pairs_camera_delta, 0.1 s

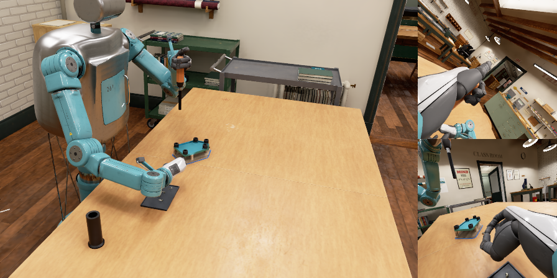R -137 100 1355, -22 7 97, 89 -40 23, 0, tips 18 41 106, 20 53 107, 6 45 63. L -138 -263 1264, -50 29 -82, -87 -22 45, 0, tips 66 -94 79, 22 -36 64, 5 -34 62. Base. Camera 783, 4 -89 -45

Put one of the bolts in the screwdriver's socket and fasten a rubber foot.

R: position x=+1 y=-11 z=+9 rotation rx=+7.1 ry=+2.7 rz=+5.4 thumb thumb_x=+0 thumb_y=+4 thumb_z=-2 index index_x=+1 index_y=-5 index_z=-3 middle middle_x=+0 middle_y=+0 middle_z=+0 | L: position x=+0 y=+0 z=+0 rotation rx=+0.2 ry=+0.1 rz=-0.1 thumb thumb_x=-2 thumb_y=-1 thumb_z=+0 index index_x=+0 index_y=-4 index_z=-5 middle middle_x=+0 middle_y=-5 middle_z=-7
